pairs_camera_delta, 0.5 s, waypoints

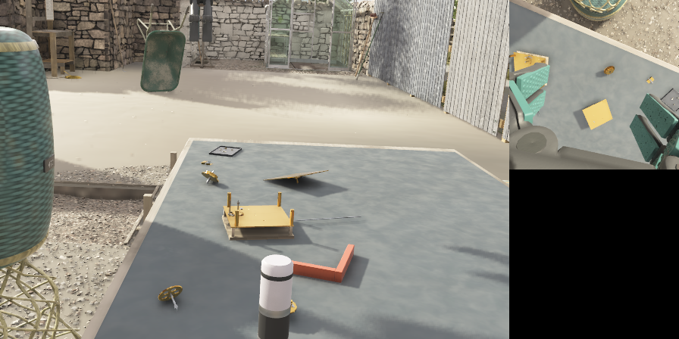R -127 -306 1324, -4 97 25, -8 -26 96, 110. Camera 428, 5 -96 -26

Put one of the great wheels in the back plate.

position x=+30 y=+78 z=-93 rotation rx=+1.7 ry=-30.4 rz=-8.0 grip=-6
